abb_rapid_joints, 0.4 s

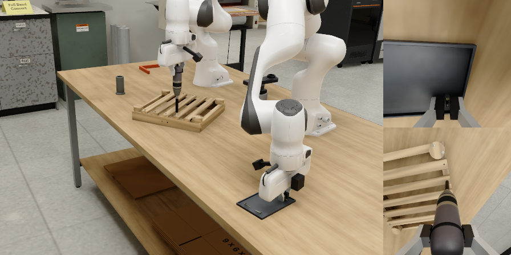R joints 31 24 18 101 -8 55 -62, 508 114 236, 0 1 -100, 91 41 0, 35. L joints -19 41 -20 113 18 35 52, 502 738 18, -10 -2 -99, -97 -23 11, 6. Camera 1286 1488 658, -49 -79 -38, -86 52 3
T_ROB_R: MoveAbsJ [30.8,24.1,17.7,101.3,-8.2,55.5,-62.4], vmax, fine, tool0;
T_ROB_R: g_MoveTo 34.6;
T_ROB_L: MoveAbsJ [-19.5,40.6,-20.0,113.2,18.4,34.9,52.1], vmax, fine, tool0;
T_ROB_L: g_MoveTo 6.4;

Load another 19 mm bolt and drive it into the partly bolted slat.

T_ROB_R: MoveAbsJ [30.8,24.0,17.7,101.2,-8.1,55.6,-62.4], vmax, fine, tool0;
T_ROB_R: g_MoveTo 0.0;
T_ROB_L: MoveAbsJ [-19.4,40.6,-20.1,112.8,18.3,35.2,52.2], vmax, fine, tool0;
T_ROB_L: g_MoveTo 20.4;
